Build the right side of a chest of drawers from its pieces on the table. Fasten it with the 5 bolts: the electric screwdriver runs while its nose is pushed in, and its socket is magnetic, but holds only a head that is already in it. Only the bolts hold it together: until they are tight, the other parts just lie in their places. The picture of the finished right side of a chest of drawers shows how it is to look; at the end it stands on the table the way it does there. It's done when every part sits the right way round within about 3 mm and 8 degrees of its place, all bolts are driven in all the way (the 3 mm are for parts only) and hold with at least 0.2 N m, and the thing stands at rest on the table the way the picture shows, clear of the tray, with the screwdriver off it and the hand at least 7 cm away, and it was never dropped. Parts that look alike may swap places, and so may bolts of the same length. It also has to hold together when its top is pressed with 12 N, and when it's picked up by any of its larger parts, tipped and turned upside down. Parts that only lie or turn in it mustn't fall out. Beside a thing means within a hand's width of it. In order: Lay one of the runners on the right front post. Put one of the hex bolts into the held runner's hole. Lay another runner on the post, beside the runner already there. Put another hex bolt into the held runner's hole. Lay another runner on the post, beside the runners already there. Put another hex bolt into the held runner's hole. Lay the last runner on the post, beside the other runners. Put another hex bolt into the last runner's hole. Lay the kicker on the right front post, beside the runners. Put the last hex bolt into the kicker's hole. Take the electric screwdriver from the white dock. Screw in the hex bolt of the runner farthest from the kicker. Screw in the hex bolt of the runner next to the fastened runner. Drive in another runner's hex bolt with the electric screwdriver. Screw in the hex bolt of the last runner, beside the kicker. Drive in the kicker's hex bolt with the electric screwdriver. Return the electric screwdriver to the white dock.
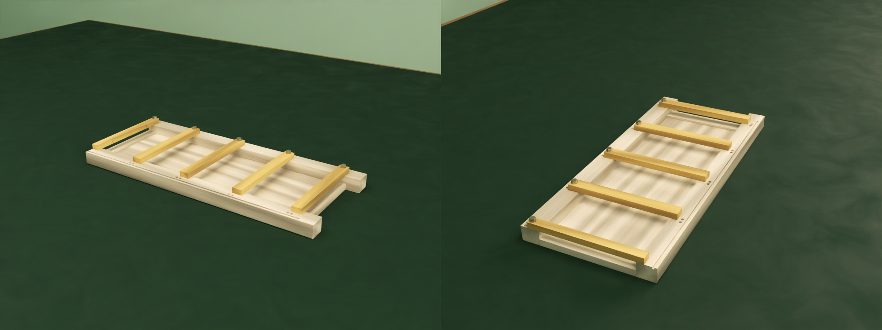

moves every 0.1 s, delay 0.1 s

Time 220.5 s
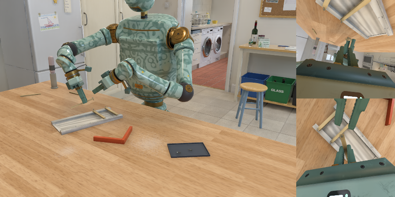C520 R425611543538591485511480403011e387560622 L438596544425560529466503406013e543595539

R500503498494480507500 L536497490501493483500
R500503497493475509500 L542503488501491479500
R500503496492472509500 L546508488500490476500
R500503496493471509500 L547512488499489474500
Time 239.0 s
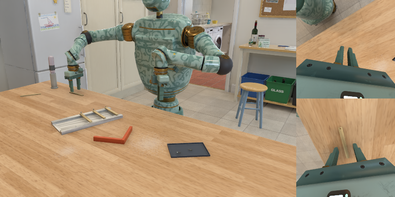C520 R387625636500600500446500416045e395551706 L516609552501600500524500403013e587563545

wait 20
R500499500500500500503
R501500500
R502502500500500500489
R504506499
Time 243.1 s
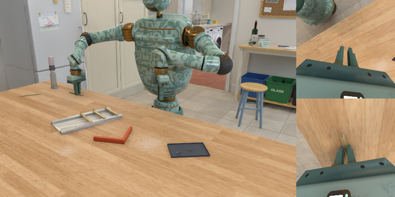C520 R391631635500600500444500417011e395553703 L516609552500600500524500403013e587563545

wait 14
R500500500
R500498500
R500495500
R500490501
R500486501
R500482500
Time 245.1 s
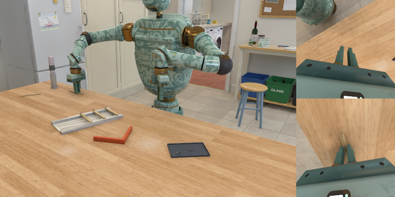C520 R391628635500600500444500417011e395553704 L516609552501600500524500403013e587563545

R500480500
R501481500
R501484501
R500489501
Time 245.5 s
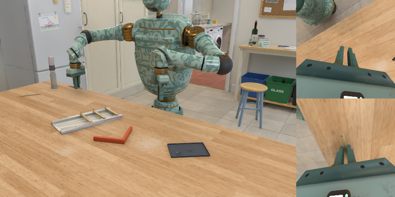C520 R391620635500600500444500417011e395550705 L516609552501600500524500403013e587563545

R500493500
R500496500
hold
hold
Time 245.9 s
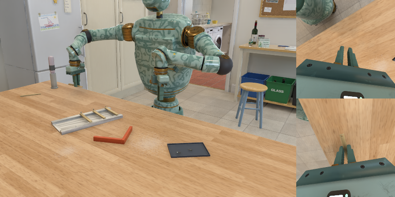C520 R391618635500600500444500417011e395549706 L516609552501600500524500403013e587563545

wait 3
B502501500
B505503500
B509505500
B513507500
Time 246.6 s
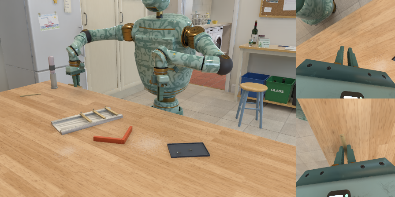C520 R390618633500600500444500417011e394549705 L516609551500600500524500403013e587563544

B516509500
B519511500
B521512501
B523513501
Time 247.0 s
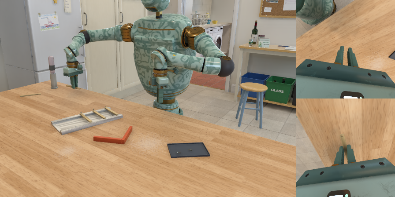C520 R389618624500600500444500417011e393549697 L515609542500600500524500403013e586563536

B525513500
B525513500
B524513500
B523513500
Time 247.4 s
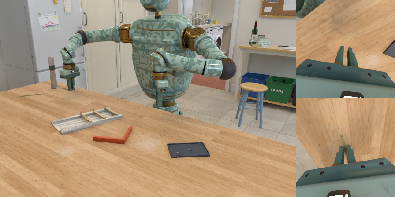C520 R387618612500600500444500417011e392549684 L513609530501600500524500403013e584563524

B521512500
B518510500
B516509500
B513507500
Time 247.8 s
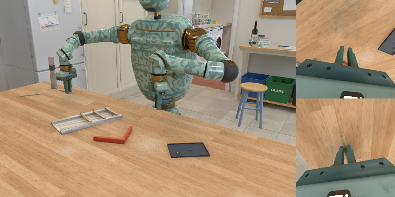C520 R386618602500600500444500417011e390549674 L512609520501600500524500403013e583563514

B509505501
B505503501
hold
hold
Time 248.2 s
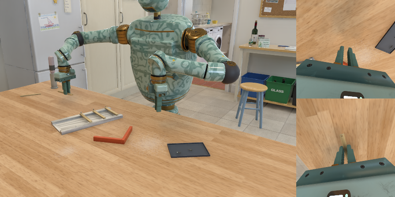C520 R386618598500600500445500417011e390549669 L512609516501600500524500403013e583563509

hold
hold
hold
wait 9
L501500497
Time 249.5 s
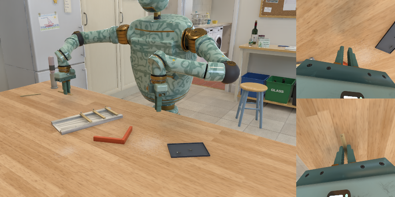C520 R386618598500600500445500417011e390549669 L512609516501600500524500403013e583563509

L502500492500501500500
L504501484500502500500
L506502476500503500500
L507502468500503500500
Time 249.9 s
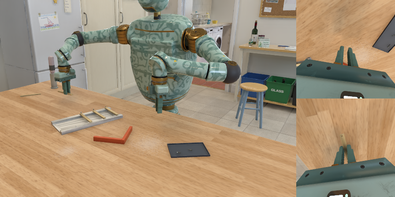C520 R386618598500600500445500417011e390549669 L513609510501600500522500402013e584563509

L509503462500504500500
L510505458500505500500
L510506456499505500500
L511509455499504500500
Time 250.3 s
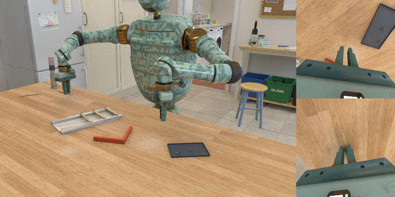C520 R386618598500600500445500417011e390549669 L517611493501600501516501401013e586564510

L511511456499504500500
L510513457499505501500
L509513459499505500500
L508513466499503500500
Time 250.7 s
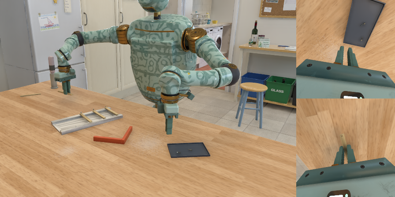C520 R386618598500600500445500417011e390549669 L521617473500600501509501400013e583566510

L505513473499502500500
L504513481498502500500
L502512489
L501509495499501500500
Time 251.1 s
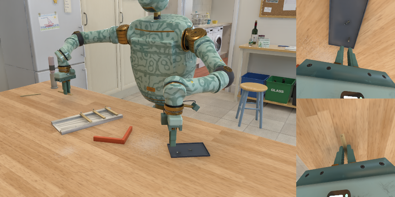C520 R386618598500600500445500417011e390549669 L524623463500600501505501400013e578569510

L501505499
L500503500
hold
hold
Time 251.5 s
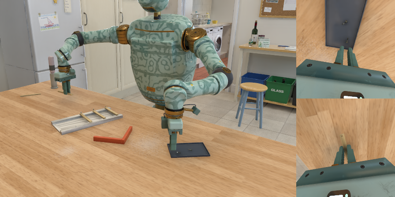C520 R386618598500600500445500417011e390549669 L524625462501600500505500400013e577570510

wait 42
L502501501500499500500
L504502501
L506505500500498500500
L507507500500497500500
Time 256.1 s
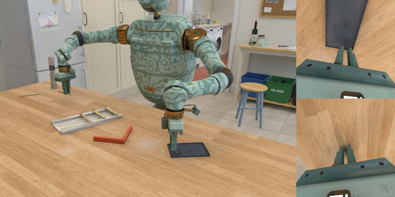C520 R386618598500600500445500417011e390549669 L524626462500600500505500400013e578570510

L506508501
L504508501500499501500
L503506500
L501503500
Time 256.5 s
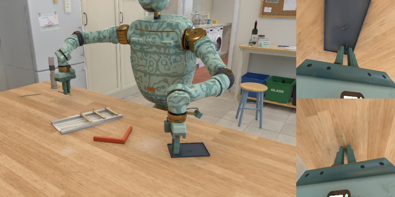C520 R386618598500600500445500417011e390549669 L527629462500600500508500400013e579571511

L499502501
L500502501
hold
L500501500
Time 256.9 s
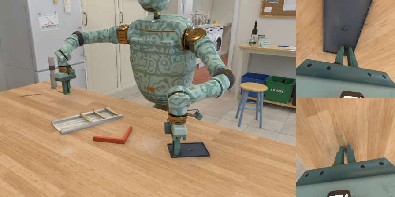C520 R386618598500600500445500417011e390549669 L527630462500600500509500400013e579572512

L500502500500500499487
hold
hold
hold
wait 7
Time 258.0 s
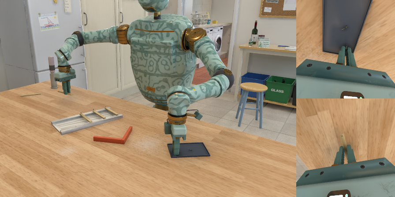C520 R386618598500600500445500417011e390549669 L527630462500600500509500400006e579572511

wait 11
R502499498 L501499501
R504498495500499499500 L500497501
R507497491499497498500 L499490501500500501500
R510497488499496498500 L498483502
R514496483498495498500 L494479506501501502500
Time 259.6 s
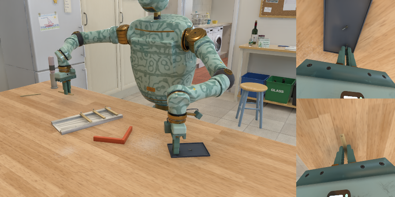C520 R388617596501600500446500416011e389549667 L526629462500600500509500400006e580571511

R518496478498494497500 L487477512502502505500
R521495474498493495500 L479476519503503507500
R523494472497492495500 L472477525504504509500
R524494471497491495500 L467479530504505511500e499503501
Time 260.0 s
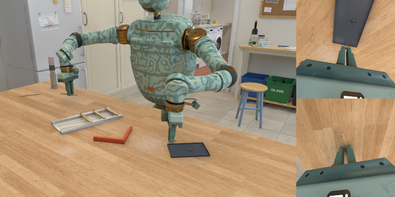C520 R395615586507600497454501411011e388550659 L521619467493600502506502400006e581568510

R526494470497491495500 L464482533504506513500
R527495469496491495500 L462484536505506514500
R526496468496491495500 L462484537505506514500
R526497468496491495500 L462484536504506514500
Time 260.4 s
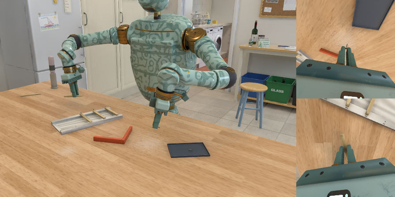C520 R406613572515599494467499406011e389552647 L505611481476597509496509400006e581570511

R526498468495492496500 L462483535503505514500
R526499468495492496500 L461483535503505515500
R526499468495491495500 L461485535503506515500
R526500468495491495500 L462489535503506515500e485519507
